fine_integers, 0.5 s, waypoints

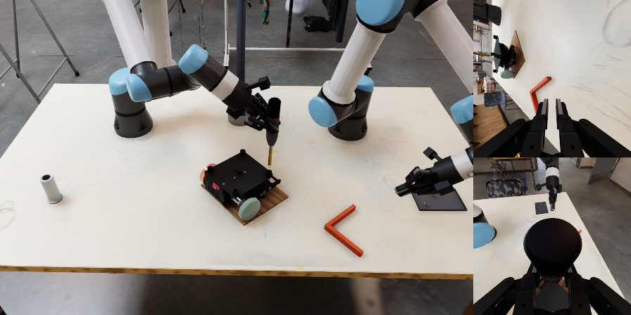R 429 91 288, 14 77 -63, 98 -17 0, 33. L 503 485 113, -11 -72 -68, -12 69 -72, 12. Camera 1334 13 937, -76 -2 -65, -2 100 0
42948,9077,28776,-18563,-15580,-8890,3286,50336,48478,11253,982,-27474,11790,1200

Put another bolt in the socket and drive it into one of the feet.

42935,9032,28815,-18580,-15599,-8917,2316,49672,55418,11054,-7067,-30071,7860,1200
